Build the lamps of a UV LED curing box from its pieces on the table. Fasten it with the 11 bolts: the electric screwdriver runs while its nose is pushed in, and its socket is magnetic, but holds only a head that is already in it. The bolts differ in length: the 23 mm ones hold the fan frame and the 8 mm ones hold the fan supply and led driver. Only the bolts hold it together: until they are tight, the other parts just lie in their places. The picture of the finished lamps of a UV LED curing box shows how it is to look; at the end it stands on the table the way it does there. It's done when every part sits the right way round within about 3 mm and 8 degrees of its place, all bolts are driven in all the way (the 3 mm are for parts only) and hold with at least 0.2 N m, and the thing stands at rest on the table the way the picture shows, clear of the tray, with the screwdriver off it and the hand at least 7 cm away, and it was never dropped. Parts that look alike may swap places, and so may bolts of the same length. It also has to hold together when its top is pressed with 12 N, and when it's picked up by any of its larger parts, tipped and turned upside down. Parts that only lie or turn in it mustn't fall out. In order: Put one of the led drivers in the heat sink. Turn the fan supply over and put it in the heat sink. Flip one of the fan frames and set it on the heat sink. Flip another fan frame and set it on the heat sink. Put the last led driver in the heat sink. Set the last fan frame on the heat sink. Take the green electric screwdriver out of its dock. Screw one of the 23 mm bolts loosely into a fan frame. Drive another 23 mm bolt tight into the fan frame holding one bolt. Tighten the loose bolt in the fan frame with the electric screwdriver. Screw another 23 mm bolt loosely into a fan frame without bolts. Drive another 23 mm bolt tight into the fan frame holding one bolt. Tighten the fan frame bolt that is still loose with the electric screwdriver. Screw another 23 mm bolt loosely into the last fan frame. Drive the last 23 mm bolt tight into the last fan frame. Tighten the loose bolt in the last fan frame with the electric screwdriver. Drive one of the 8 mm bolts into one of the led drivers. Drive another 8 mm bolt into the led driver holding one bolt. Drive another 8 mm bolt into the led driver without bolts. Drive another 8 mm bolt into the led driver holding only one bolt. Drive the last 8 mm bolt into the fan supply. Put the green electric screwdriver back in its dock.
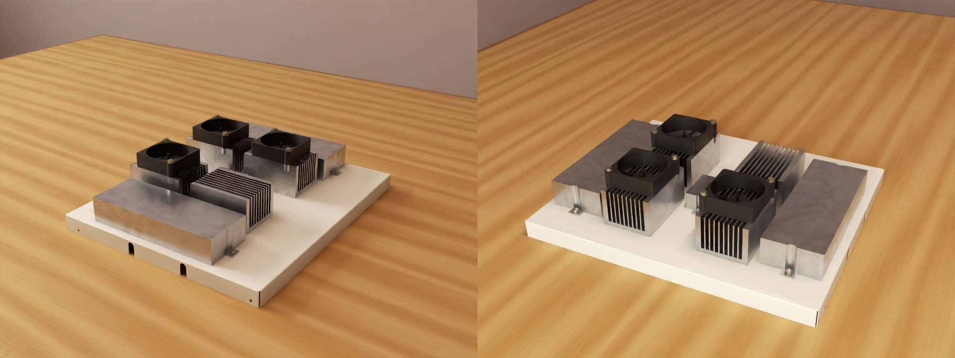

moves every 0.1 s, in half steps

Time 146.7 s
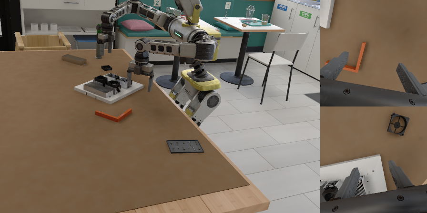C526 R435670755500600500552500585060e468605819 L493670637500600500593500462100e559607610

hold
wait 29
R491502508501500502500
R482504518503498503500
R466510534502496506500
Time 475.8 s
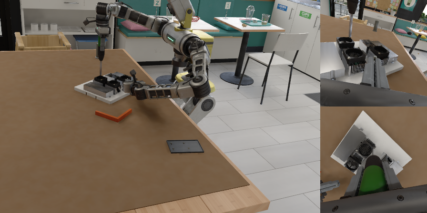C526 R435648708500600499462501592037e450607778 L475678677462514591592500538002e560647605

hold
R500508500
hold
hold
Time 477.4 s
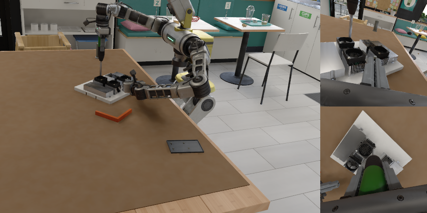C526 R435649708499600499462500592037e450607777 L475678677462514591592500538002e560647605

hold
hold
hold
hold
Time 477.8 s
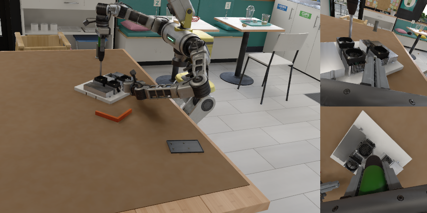C526 R435649708499600499462500592037e450607777 L475678677462514591592500538002e560647605

hold
hold
R500508500
hold
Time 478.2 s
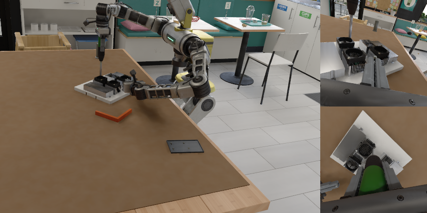C526 R435649708499600499462500592037e450607777 L475678677462514591592500538002e560647605

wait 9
R500504500
R500502500
R500496500
R502490499
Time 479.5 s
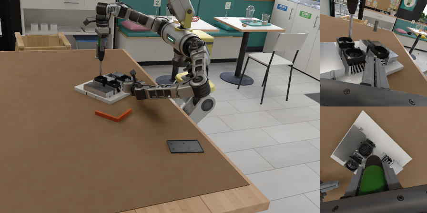C526 R435648708500600499462500592037e450607777 L475678677462514591592500538002e561647605

R511482491
R524470479
R544464465
R556468455
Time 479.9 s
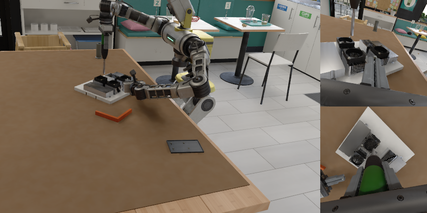C526 R440643703500600500462500592037e451604773 L475678677462514591592500538002e561647605

R565470447
R568470444e522474446
R570470443
R570470443
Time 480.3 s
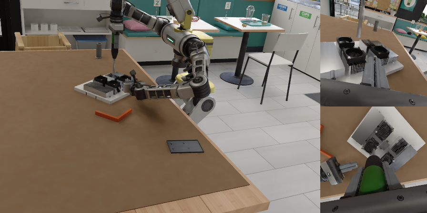C526 R457637690500600500462500592037e455599762 L475678677462514591592500538002e561647605

R568470441
R567472443
R559478449
R548488461
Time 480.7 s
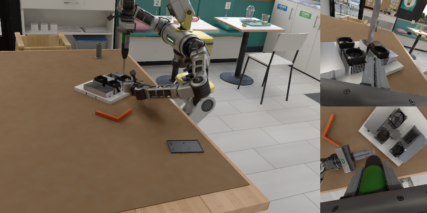C526 R470632678500600500462500592037e463595749 L475678677462514591592500538002e561647605

R532498475
R514506488
R505506496
hold
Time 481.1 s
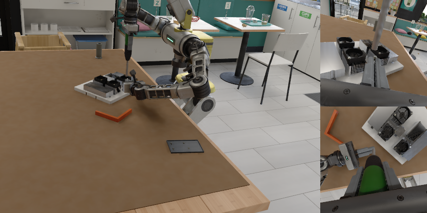C526 R473633675500600499462500592037e465595745 L475678677462514591592500538002e561647605

hold
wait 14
R501500502
R504504502
R505510503
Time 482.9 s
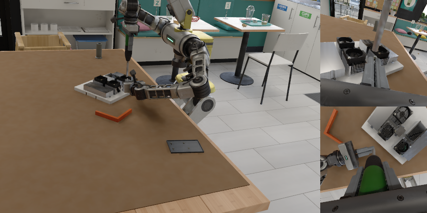C526 R474634676500600499462500592037e464595745 L475678677462514591592500538002e561647605

R507514505
R505514503 L500498500
R501512502
R500510500
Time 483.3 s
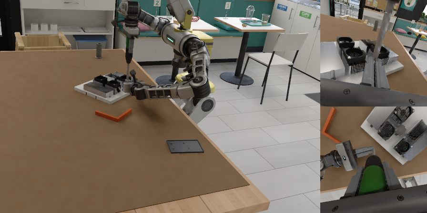C526 R475637676500600499462500592037e463597746 L475678677462514591592500538002e561647605

R500510500 L500498500503500503500
R500510500 L500496500507500505508
L498494501512500505500
R500506500 L500494503515500505500
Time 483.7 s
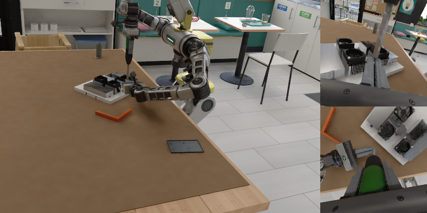C526 R475638676500600499462500592037e463597746 L475679677462510592592500538002e561649606

L500494503515500508500
L500494500514500507500e495508504
hold
L498496501504500502500
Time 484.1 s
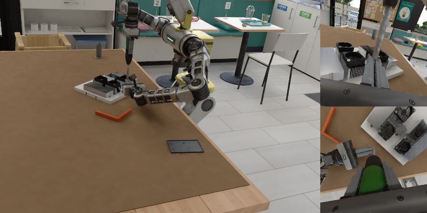C526 R475638676500600499462500592037e463597746 L475678677461501592592500539002e560651606

hold
hold
hold
R500500500
R500498500
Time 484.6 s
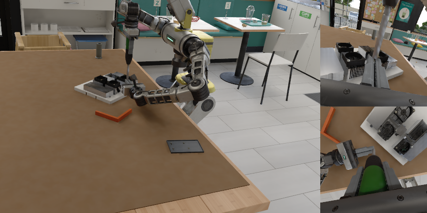C526 R475638676500600500462500592037e463597746 L475678677462501592592500538002e560651607

R500498500
R502498499
hold
hold
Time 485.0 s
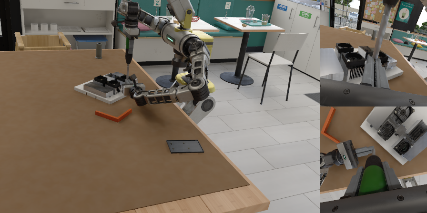C526 R475637676499600500462500592037e463597746 L475678677462500592592500538002e560651607

R500500500
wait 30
L500498500500500500515
L500498500500500500511
hold
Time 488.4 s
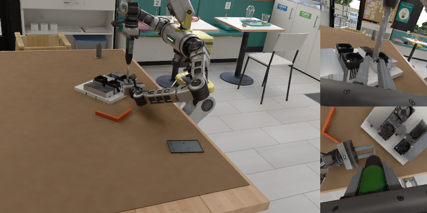C526 R475638676500600500462500592037e463597746 L475678677462500592592500538014e560651606

hold
hold
R501494502 L503502497
L505502493
R497492508 L510500481
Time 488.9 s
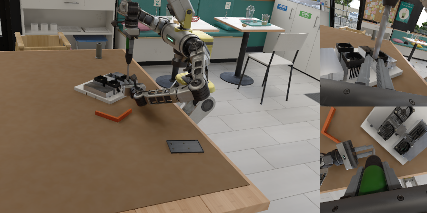C526 R475638676500600499462500592037e463597746 L475678676461500592592500539013e560651606

R490490522 L517500467500500494500
R481492545 L525504452499498480500
R474498568e472498566 L534510442497496466500
R468504583 L545514435494494450500
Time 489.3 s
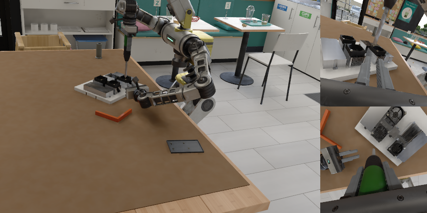C526 R471637685499600499462501592037e458597756 L481679666460507592591487540013e567646605

R465508591 L551516430493492437500
R465510594 L554516427494488431500
R463510595e482514595 L554518427492484430503
R463508595 L555518429492480430500
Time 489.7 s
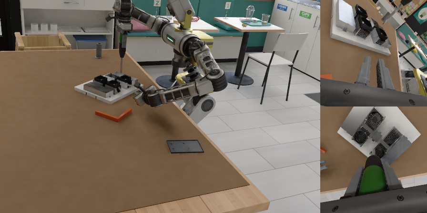C526 R463639706499600499462501592037e453600776 L492682650462531587570448549016e579636605

R463508595 L556518428492476433497
R463508595 L555518426491472434500
R463508595e510520592 L554518425491468437500
R466510590 L554518425489464438500
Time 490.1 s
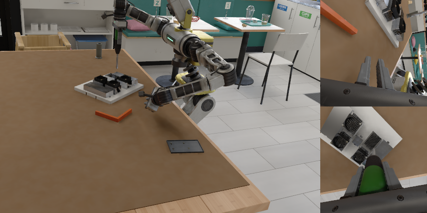C526 R454642727500600499462501592037e453605797 L505686634466555576525427564013e589630607

R470514581 L557516425489462441497
R477524559 L557516425489458444500
R486532536 L557516425487456445500
R493530517 L557516425486454446500
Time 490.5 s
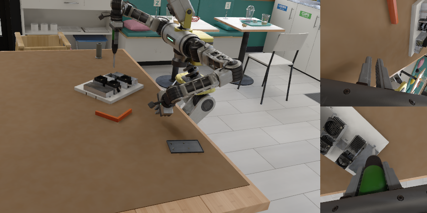C526 R449647741500600499462501592037e456611811 L517690617473575561472434569010e595626610

R498522504 L555514423484450451500e523494512
R502512499e501500502 L555514423482446455500
L555514423480444459500
R500496500 L557514422480444462500
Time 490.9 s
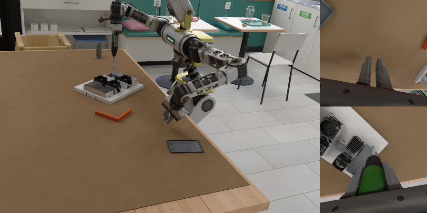C526 R449651741500600499462500592037e456612812 L530693600481590540427460555010e600623612

L557514419478442466500e515494508
L557514419475440468500
L557512422474440473500
L554510425475440477500
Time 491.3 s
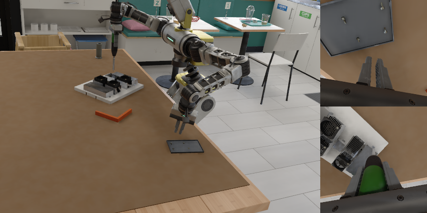C526 R449651741500600499462500592037e456612812 L541696584490597520404485525010e603621614

L551508430476444481500
L541506446480456486500
L527504464487472490500
L513502481493486495500
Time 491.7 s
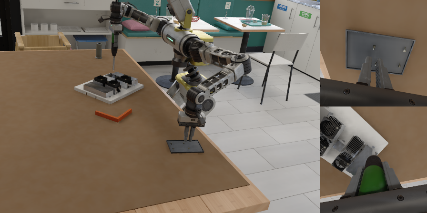C526 R449651741500600499462500592037e456612812 L551697570499600501401500487010e603619614

hold
hold
hold
hold
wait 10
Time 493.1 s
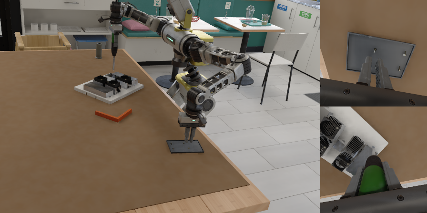C526 R449651741500600499462500592037e456612812 L552698569500600500401500485010e603619614

hold
hold
hold
hold
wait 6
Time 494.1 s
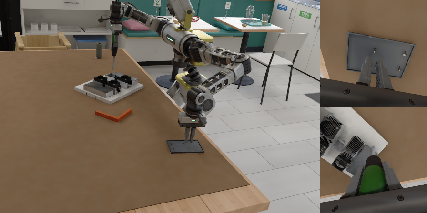C526 R449651741500600499462500592037e456612812 L552698569500600500401500485010e603619614

hold
hold
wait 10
R500500500 L502502499
R500504500 L502506499
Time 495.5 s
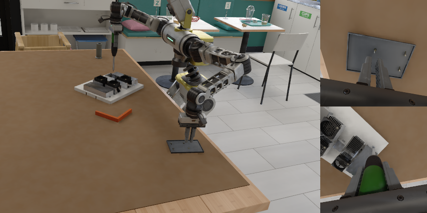C526 R449651741500600499462500592037e456612812 L552698569500600500401500485010e603619614

R502512499 L502512496500498500500
R500520497 L502518493
R500524500 L500520494
R501524502 L502518496
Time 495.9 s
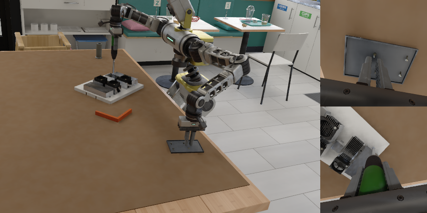C526 R449656741500600499462500592037e456614812 L552702568500600500401500484010e602620613

R503522500 L503514497
R502516499 L502512499
R502512499 L500510500
R500510500 L500506500
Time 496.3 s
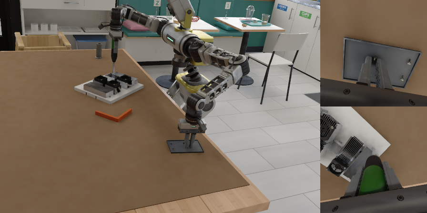C526 R449660741500600499462500592037e456616812 L552704568500600500401500484010e601621613

R500508500
R500504500
R499502498
hold
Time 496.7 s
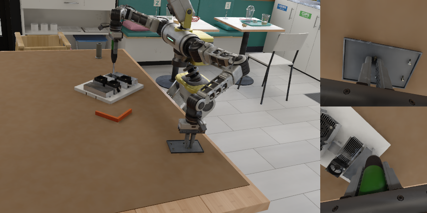C526 R449661741500600500462500592037e455616812 L552704568500600500401500484010e601621613

hold
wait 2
R502500499
R501500502
hold
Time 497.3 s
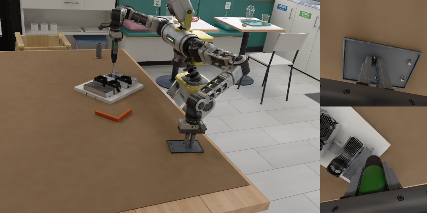C526 R449661741500600500462500592037e455616812 L552704568500600500401500484010e601621613

hold
R500502500
hold
hold
R501502502
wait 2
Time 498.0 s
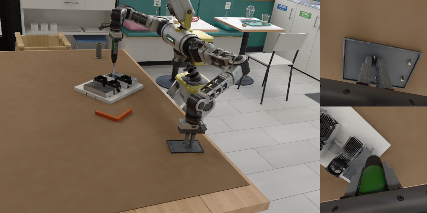C526 R449661741499600499462501592037e456616813 L552704568500600500401500484010e601621613

R500500500
hold
R499498498
hold
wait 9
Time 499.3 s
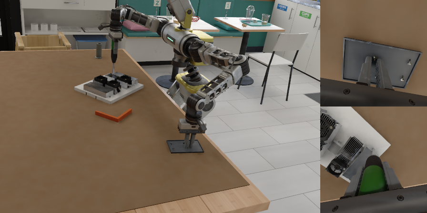C526 R449661741500600500462500592037e455616812 L552704568500600500401500484010e601621613

L500502500500498500497
R502500499
R502504499 L500500500500500500497
R500508500
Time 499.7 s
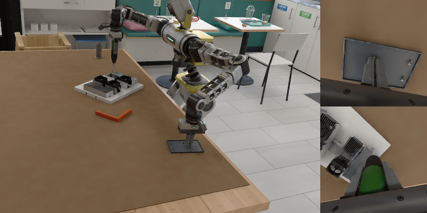C526 R449662741499600500462500592037e455616812 L552704568500600500401500483001e601621613

R500510500
R500508500
R500508500
L499500498500500500508
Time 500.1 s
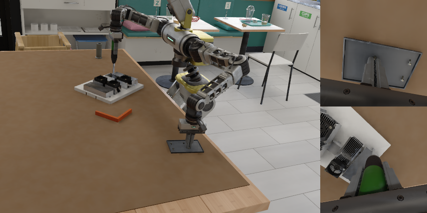C526 R449662741499600500462500592037e455617812 L552704568500600500401500483002e601621613

hold
L498498501
L498492501
L500486500
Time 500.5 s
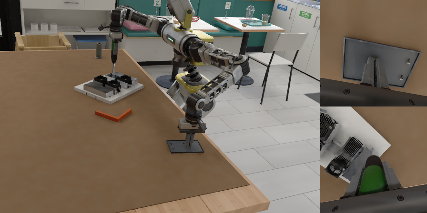C526 R449662741499600500462500592037e455617812 L552703568500600500401500483002e601621613

R500508500 L500482500
L500484500
L500490500
L500496500
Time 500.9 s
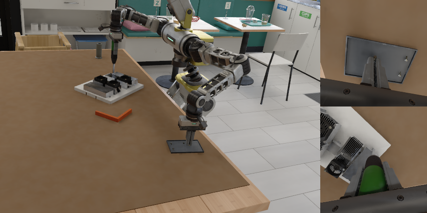C526 R449662741499600500462500592037e455617812 L552700568500600500401500483002e602620613

hold
hold
R500508500
hold
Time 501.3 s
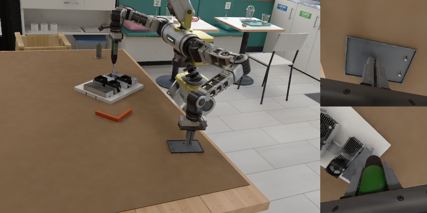C526 R449663741499600500462500592037e455617812 L552700568500600500401500483002e602620614

hold
hold
hold
hold
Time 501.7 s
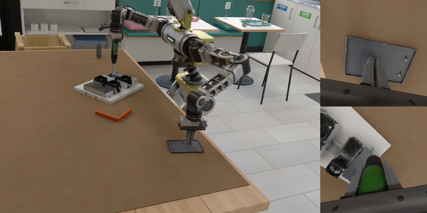C526 R449663741499600500462500592037e455617812 L552700568500600500401500483002e602620614

hold
hold
hold
hold
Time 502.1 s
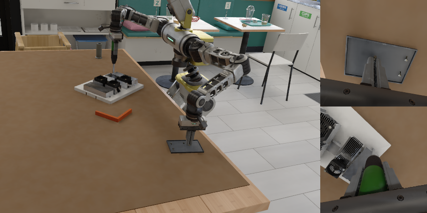C526 R449663741499600500462500592037e455617812 L552700568500600500401500483002e602620613

hold
hold
hold
hold
